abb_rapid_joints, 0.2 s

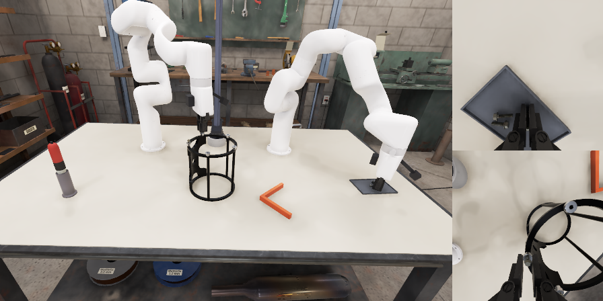R joints 31 -17 15 133 5 63 105, 320 -44 232, 0 0 -100, 88 47 0, 13. L joints -37 19 -8 130 5 31 4, 389 661 28, 0 0 -100, 80 -60 0, 4. Camera 1145 40 559, -89 1 -46, 0 100 3
T_ROB_R: MoveAbsJ [31.3,-16.7,14.9,132.8,5.1,63.4,105.1], vmax, fine, tool0;
T_ROB_R: g_MoveTo 13.3;
T_ROB_L: MoveAbsJ [-36.9,19.4,-8.1,129.5,5.2,31.3,4.4], vmax, fine, tool0;
T_ROB_L: g_MoveTo 3.7;

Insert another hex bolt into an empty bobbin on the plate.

T_ROB_R: MoveAbsJ [31.1,-17.1,14.8,129.7,5.0,66.9,105.1], vmax, fine, tool0;
T_ROB_L: MoveAbsJ [-36.7,16.6,-8.4,129.5,4.9,34.5,4.5], vmax, fine, tool0;
T_ROB_L: g_MoveTo 0.0;
